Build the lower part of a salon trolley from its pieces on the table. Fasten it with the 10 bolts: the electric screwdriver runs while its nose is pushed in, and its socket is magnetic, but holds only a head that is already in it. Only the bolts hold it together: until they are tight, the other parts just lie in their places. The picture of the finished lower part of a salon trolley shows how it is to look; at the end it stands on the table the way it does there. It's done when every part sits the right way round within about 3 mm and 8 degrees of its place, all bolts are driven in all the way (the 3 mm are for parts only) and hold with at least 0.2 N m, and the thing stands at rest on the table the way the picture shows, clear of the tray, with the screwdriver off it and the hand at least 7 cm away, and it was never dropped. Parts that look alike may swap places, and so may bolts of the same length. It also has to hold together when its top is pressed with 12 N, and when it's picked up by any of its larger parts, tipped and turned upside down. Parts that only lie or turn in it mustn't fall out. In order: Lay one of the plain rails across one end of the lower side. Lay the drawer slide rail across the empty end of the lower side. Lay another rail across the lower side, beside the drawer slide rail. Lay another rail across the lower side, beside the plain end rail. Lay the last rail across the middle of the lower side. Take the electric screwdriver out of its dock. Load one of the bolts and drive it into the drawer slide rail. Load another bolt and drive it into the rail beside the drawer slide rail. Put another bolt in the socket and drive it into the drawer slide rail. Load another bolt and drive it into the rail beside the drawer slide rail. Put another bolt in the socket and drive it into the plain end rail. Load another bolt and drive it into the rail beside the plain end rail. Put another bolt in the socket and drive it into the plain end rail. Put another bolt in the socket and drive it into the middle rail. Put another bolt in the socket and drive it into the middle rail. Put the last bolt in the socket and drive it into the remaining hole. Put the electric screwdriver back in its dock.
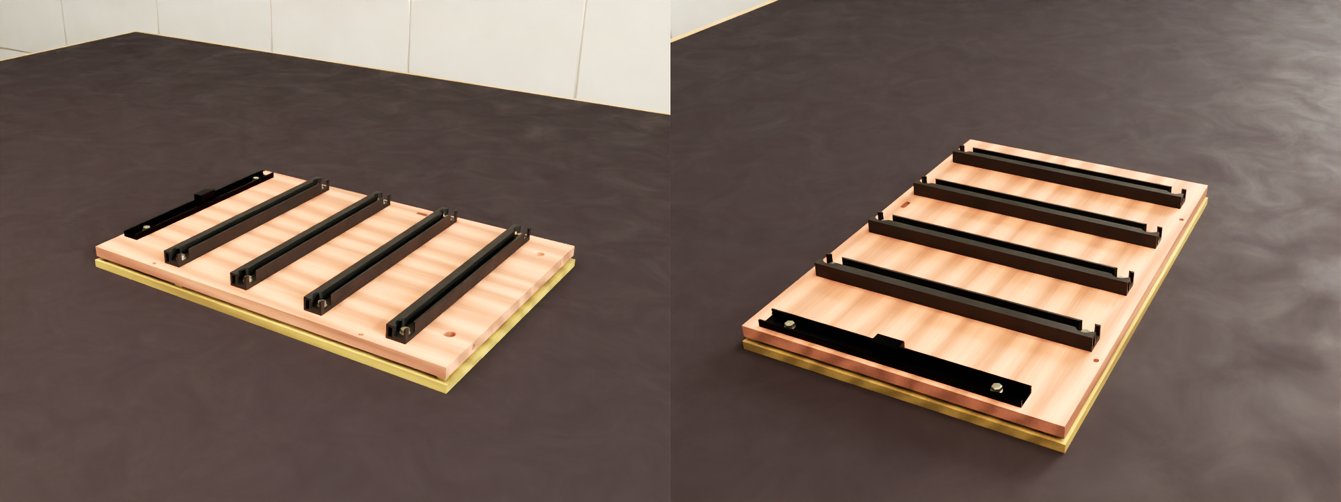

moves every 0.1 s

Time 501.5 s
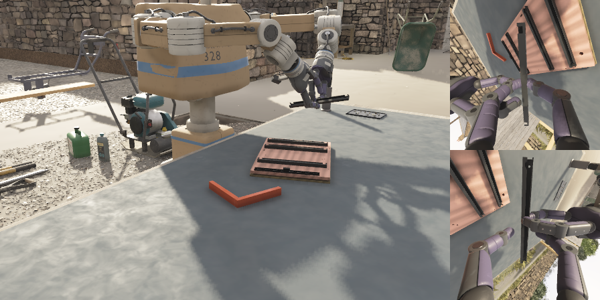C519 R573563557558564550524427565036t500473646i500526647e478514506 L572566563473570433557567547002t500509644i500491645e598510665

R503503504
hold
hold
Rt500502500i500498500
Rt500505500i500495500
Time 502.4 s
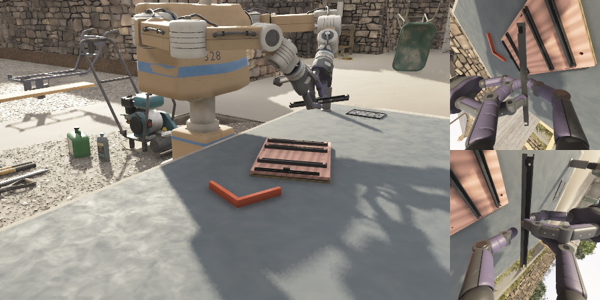C519 R574564558559563551523427564023t500480646i500520647e479515507 L572566563473570433557567547002t500509644i500491645e598510665

Rt500505500i500495500
Rt500505500i500495500
Rt500505500i500495500
Rt500505500i500495500
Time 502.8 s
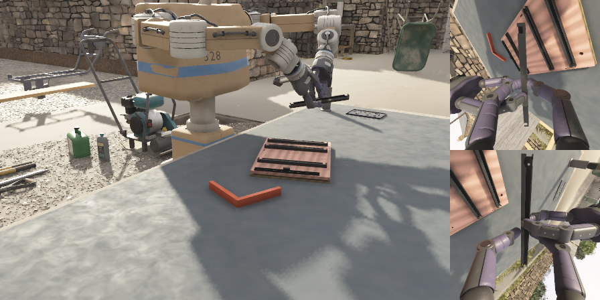C519 R574564558559563551523427564012t500486646i500515647e479515507 L572566563473570433557567547002t500509644i500491645e598510665

Rt500502499i500498499
Rt500514493i500479490
Rt500525485i500464477
Rt500531480i500456468
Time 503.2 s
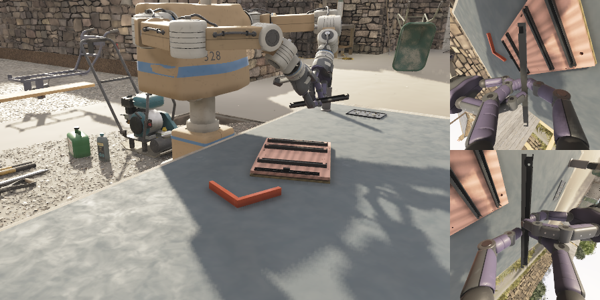C519 R574564558559563551523427564009t500488645i500513646e479515507 L572566563473569433557567547002t500509644i500491645e598510665

Rt500530481i500457469
hold
hold
R499498501t500529482
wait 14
Lt500483491i500528484
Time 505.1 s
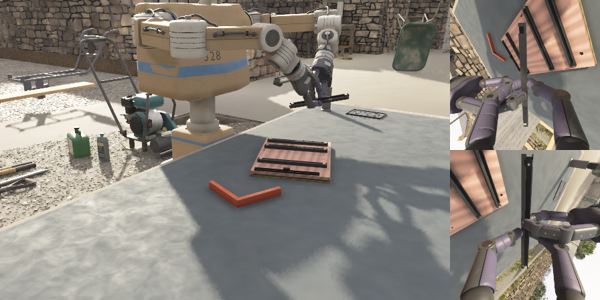C519 R574564558559563551523427564007t500489645i500512646e479515507 L572566563473569433557567547002t500509644i500490645e598510665

Lt500497499i500505498
Lt500502500i500499500
Lt500503500i500497500
Lt500508500i500493500
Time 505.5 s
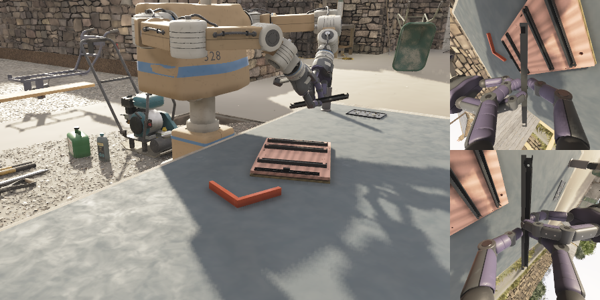C519 R574564558559563551523427564007t500489645i500512646e479515507 L572566563473569433557567547008t500512645i500487646e598510665

Lt500515500i500486500
Lt500512501i500486501
Li500492501
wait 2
L500497502t500503500i500498500
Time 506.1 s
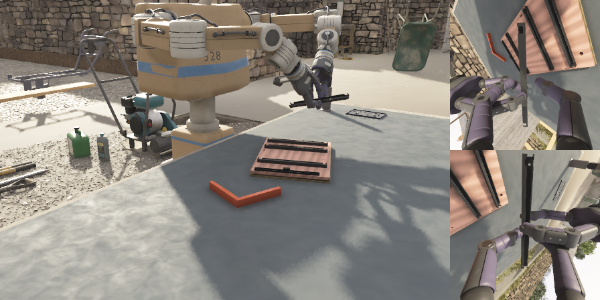C519 R574564558559563551523427564007t500489645i500512646e479515507 L572566563473570433557567547035t500525646i500474647e598510665

L501493506
L503487512
L506479520
R499499500499499500500 L509473527
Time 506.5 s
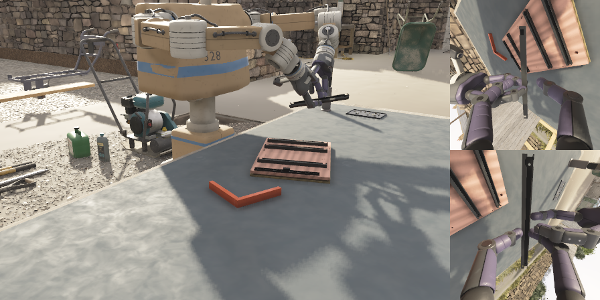C519 R574564558559563551523427564007t500489645i500512646e479515507 L573562566473569433557567547039t500528646i500473647e599507670

R498500499498499501500 L512469530
R496502497496499503500 L513467530
R492505494493498505500 L511469527
R490507490489497508500 L509473523
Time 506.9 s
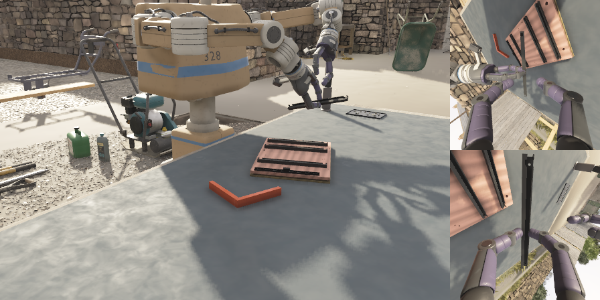C519 R572566556555568548525432569007t500489645i500512646e480513507 L579548579474569433557567547039t500528646i500472647e600501683

R488509487487497510500 L506482516
R487510486486496511500 L504489510
R486511486485496512500 L501495505
R486511486485495512500
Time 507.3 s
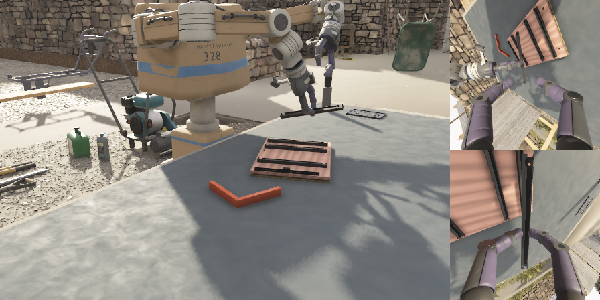C519 R567571550541584536530451582007t500489645i500512646e485505511 L581543584473569433557567547039t500528646i500472647e599499687

R487513487485495512500
R487515487485495513500 L499498500
R488516488486495513500
R488517490486495513500
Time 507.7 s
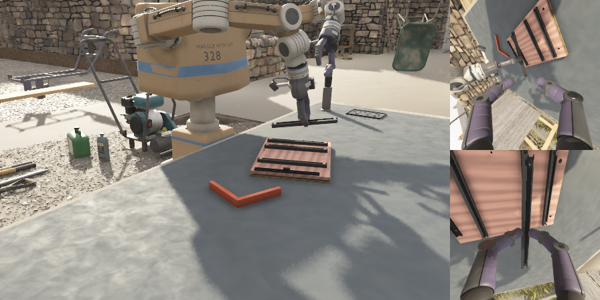C519 R562577544525594521530471591007t500489645i500512646e493500519 L581543584473569433557567547039t500528646i500472647e599499687

R488519491486495513500
R489519493487495512500
R491519495490495511500
R493520496492497508500
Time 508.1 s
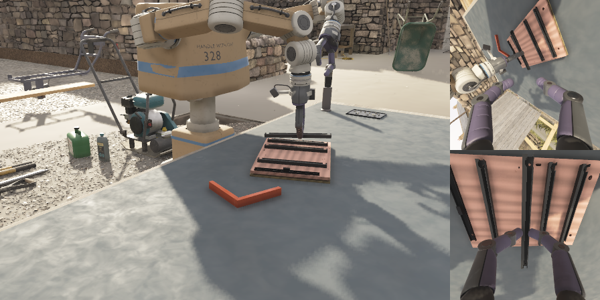C519 R558587540504600504525495597007t500489645i500512646e503501530 L581543584473569433557567547039t500528646i500472647e599499687

R495522496
R496520497498499501500
R496514499
R497507500
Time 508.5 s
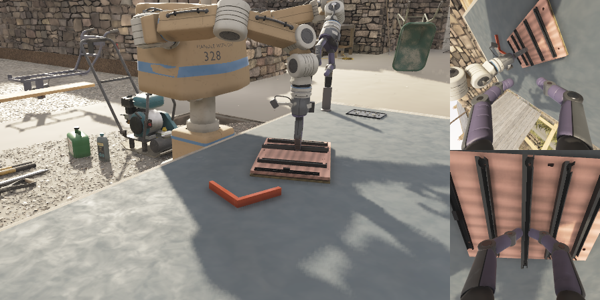C519 R556595539500600500524500597007t500489645i500512646e505506533 L581543584473569433557567547039t500528646i500472647e599499687

R498504500t500529483
R499502500i500457469
hold
hold
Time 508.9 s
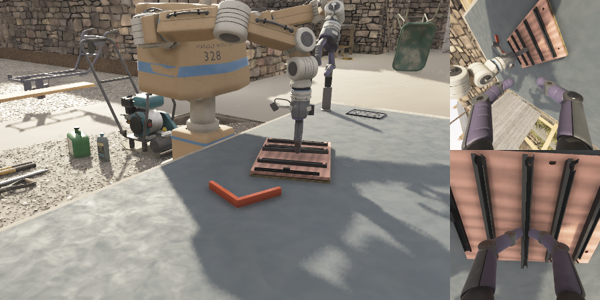C519 R556597539501600499524500597007t500489645i500512646e505507533 L581543584473569433557567547039t500528646i500472647e599499687

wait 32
Ri500457468
hold
hold
hold
hold
hold
hold
hold
hold
hold
hold
hold
hold
hold
hold
hold
hold
hold
hold
hold
hold
hold
hold
hold
hold
hold
hold
hold
hold
hold
Rt500528483
hold
hold
hold
hold
hold
hold
R498499499
R498501499501501500500
R497504499
R497506498500501501500
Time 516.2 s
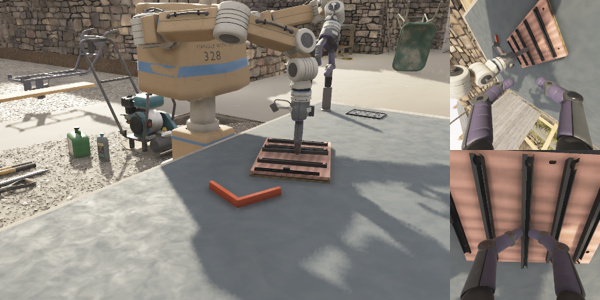C519 R556598539500600500524500597007t500489645i500512646e505508533 L581543584473569433557567547039t500528646i500472647e599499687

R497506498
R497505499
R497503499501500500500
R497501499
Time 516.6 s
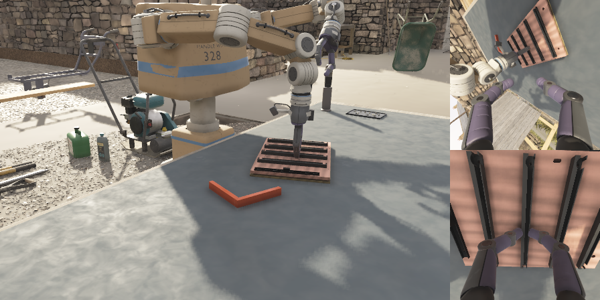C519 R556600538499600501525500597007t500489645i500512645e506509533 L581543584473569433557567547039t500528646i500472647e599499687

R498500499500500500500
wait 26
Rt500528484
hold
hold
hold
hold
hold
hold
hold
hold
hold
hold
hold
hold
hold
hold
hold
hold
hold
hold
Ri500457467
hold
hold
hold
hold
hold
hold
hold
hold
hold
hold
hold
hold
hold
hold
Rt500516492i500473485
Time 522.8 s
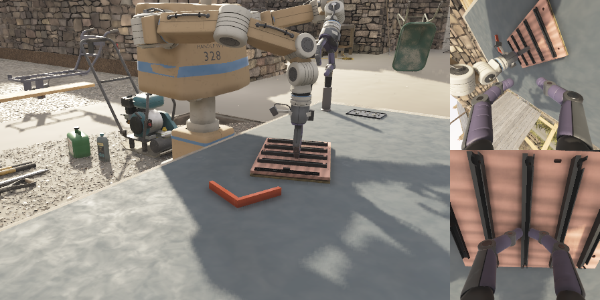C519 R556600538499600501525500597007t500489645i500512645e506509533 L581543584473569433557567547039t500528646i500472647e599499687

Rt500502499i500497499
Rt500498500i500502500
Rt500496500i500504500
hold
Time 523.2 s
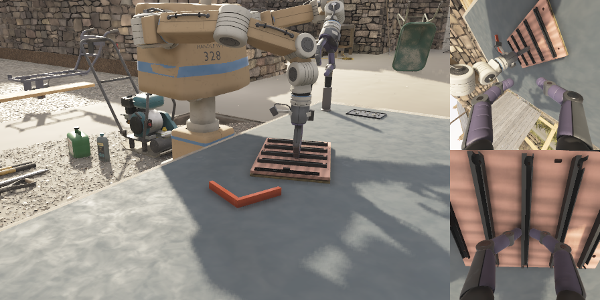C519 R556600538499600501525500597013t500486645i500515645e506509533 L581543584473569433557567547039t500528646i500472647e599499687

hold
hold
Rt500498501i500502501
Rt500492501i500508501
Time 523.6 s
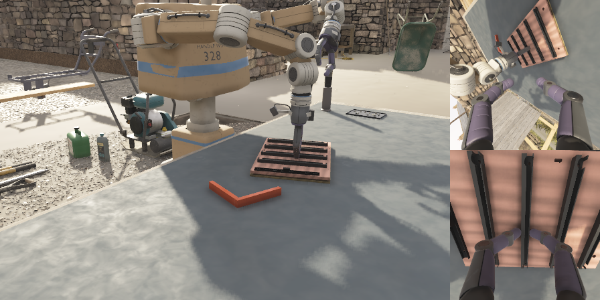C519 R556600538499600501525500597014t500485644i500516645e506509533 L581543584473569433557567547039t500528646i500472647e599499687

Rt500489502i500510502
Rt500488502i500512502
R498498500t500490501i500510501
R498494500t500492501i500509501e501495503
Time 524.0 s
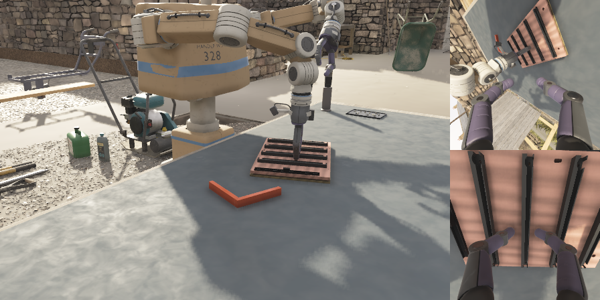C519 R556600538499600501525500597037t500472646i500526647e506509533 L581543584473569433557567547039t500528646i500472647e599499687

R498487500t500497501
R499481500t500503500i500499500
R498478500t500505500i500495500
R498480500
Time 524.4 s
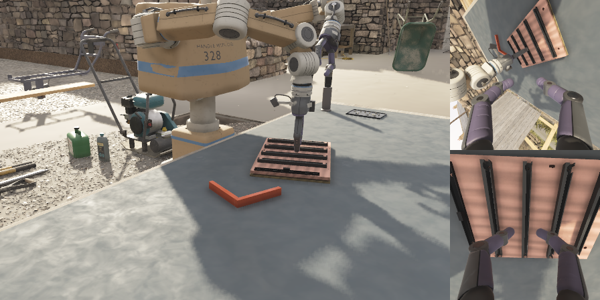C519 R556593538499600500525500597036t500474646i500526647e505504533 L581543584473569433557567547039t500528646i500472647e599499687

R498486500
R498492500
hold
hold
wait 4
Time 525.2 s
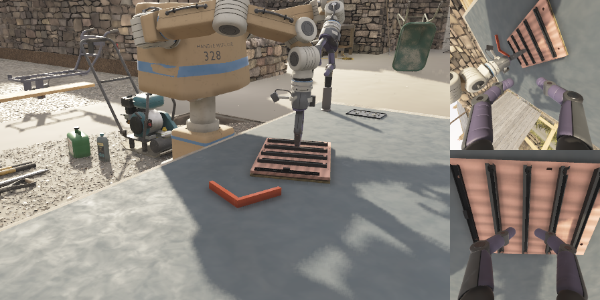C519 R556590537499600501525500597032t500475646i500524647e505502533 L581543584473569433557567547039t500528646i500472647e599499687

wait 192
R498497501500500499500t500491500i500509500 L498496500
R499494505500499497500t500485500i500515500 L499489500
R501489511500498495500 L499486500
R503483519500496492500 L499490500
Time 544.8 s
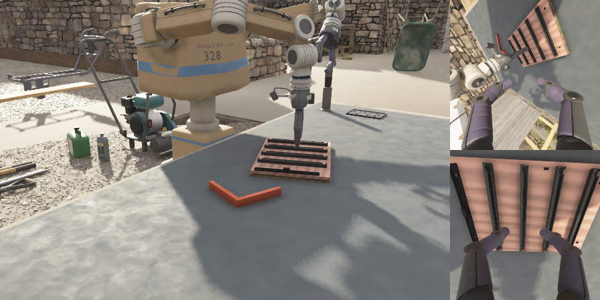C519 R557588540503600500524499597057t500463646i500536647e503500531 L581540584473569433557567547039t500528646i500472647e599498687

R505476526500494488500
R508469533500493485500
R509466535500492483500
R508464535499492483500e490481497
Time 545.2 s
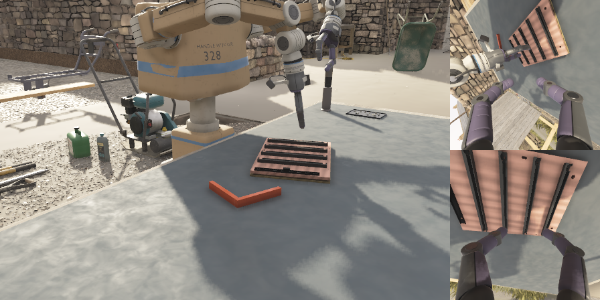C519 R561576552523597501514496599062t500460646i500539647e499494527 L581539584473569433557567547039t500528646i500472647e599497687

R508463535499492483500 Le499497499
R508464537498492483500
R508466536498492483500
R507471532498494485500
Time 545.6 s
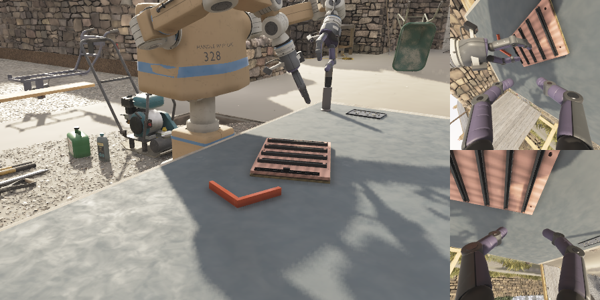C519 R565561568546589502501498600062t500460646i500539647e496486529 L581539584473569433557567547039t500528646i500472647e598496687

R506476525498495488500
R504482518498496491500
R501488511499498495500
R499494505
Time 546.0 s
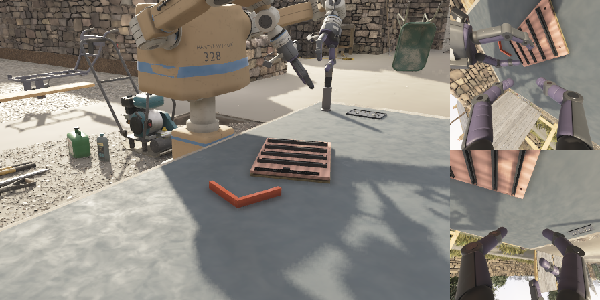C519 R568554576557582502496500600062t500460646i500539647e497483532 L581539584473569433557567547039t500528646i500472647e598496687

hold
hold
hold
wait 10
B499503500
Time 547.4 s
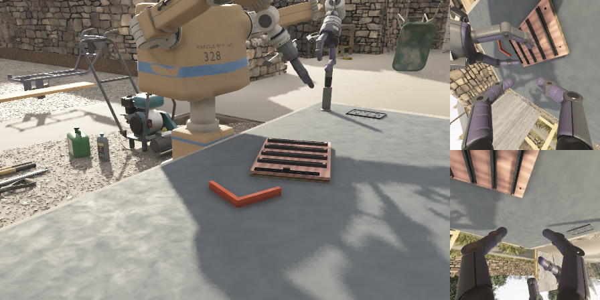C519 R568554576557582502496500600062t500460646i500539647e497483533 L581539584473569433557567547039t500528646i500472647e598496687

B497508500
B494514500
B492521501
B490527501
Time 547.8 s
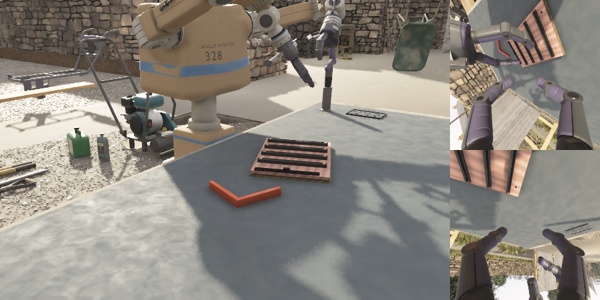C519 R569554580558582503496500600062t500460646i500539647e499483539 L582539588473570433557567547039t500528646i500472647e600496693

B488532501
B486537501
B483542501
B482546501
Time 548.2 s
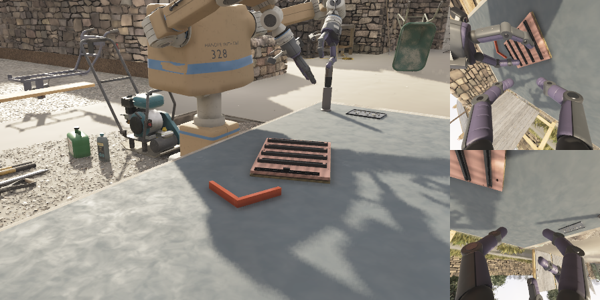C519 R574554598557582503495500600062t500460646i500539647e504483555 L588539606473569433557567547039t500528646i500472647e604496709

R499498501500500499500 B481549501
B479554501
B478557501
B477559501
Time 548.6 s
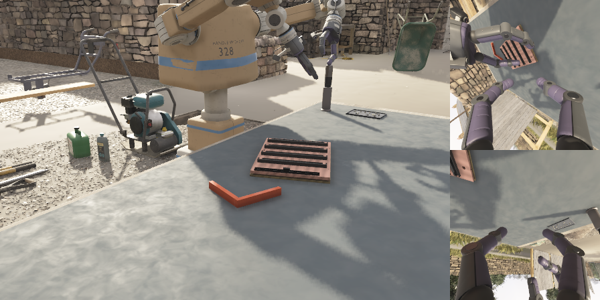C519 R581553621558581503495500600062t500460646i500539647e510483577 L594539629474569433557567547039t500528646i500472647e610496732

B476560501
B476560501
B476563502
B477561502
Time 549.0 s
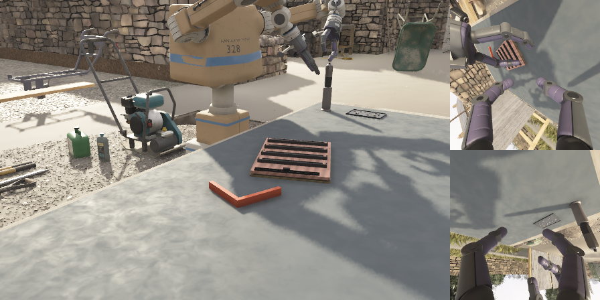C519 R588553648558581503495500600062t500460646i500539647e518483604 L602539657474569433557567548039t500528646i500472647e618496760

B477560501
R498499499 B477559501
B477557501
B479554501
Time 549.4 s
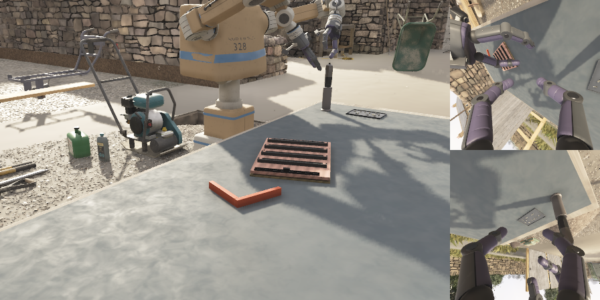C519 R595554671558581503494500600062t500460646i500539647e525483630 L608539680474569433556567548039t500528646i500472647e624496786

B481550501
B482546501
B483542501
B485538501
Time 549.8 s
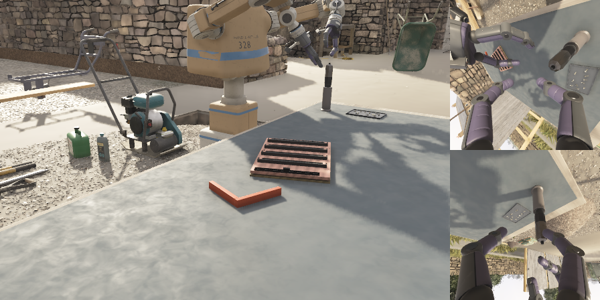C519 R601554693558581503494500600062t500460646i500539647e531483650 L614540701474569433556567548039t500528646i500472647e630496807

B488531501
B490526501
B492521501
B494515500
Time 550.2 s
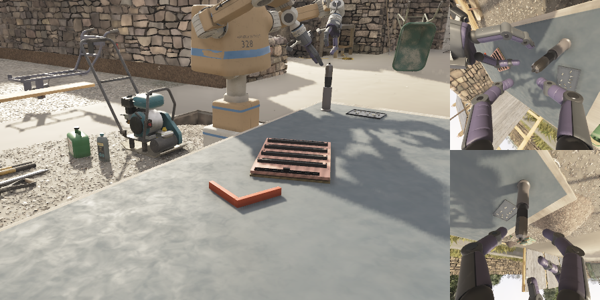C519 R605554708558581504494500600062t500460646i500539647e534483662 L618539716474569433556567548039t500528646i500472647e633496819

B497509500
hold
hold
hold
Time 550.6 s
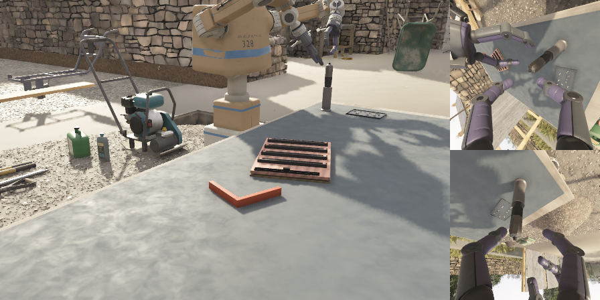C519 R605554710558581504494500600062t500460646i500539647e535483665 L619539718474569433556567548039t500528646i500472647e633496821

hold
hold
hold
hold
hold
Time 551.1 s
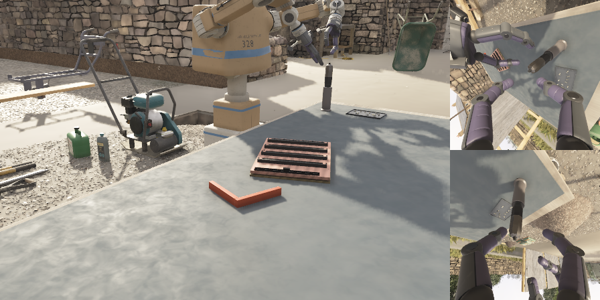C519 R605553710558581504494500600062t500460646i500539647e535483665 L619539718474569433556567548039t500528646i500472647e633496821

hold
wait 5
R495495498
R490487495500501500500
R487486492
